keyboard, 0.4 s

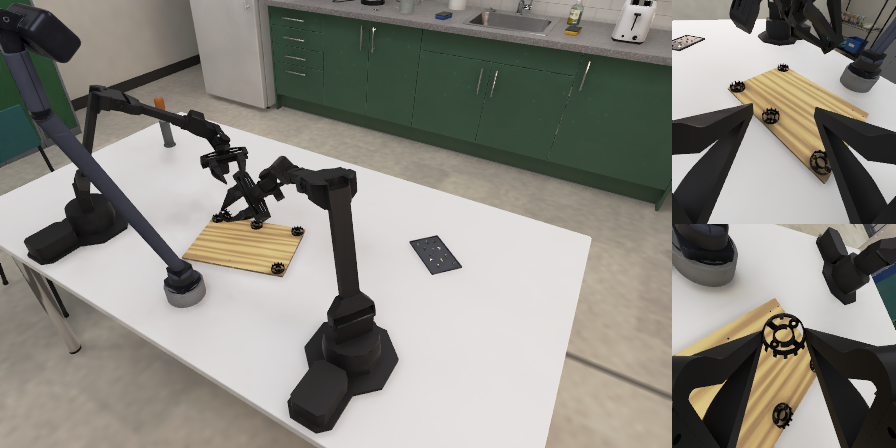R -295 730 979, -77 64 -4, -49 -54 69, 37. L -315 738 1172, 44 40 -80, -87 -2 -49, 56. Camera 1633, 0 62 79, 100 0 0

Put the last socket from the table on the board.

R> a3 f27 s29 k7 q1 l15 x4 L> a23 f27 w56 i14 e2 j7
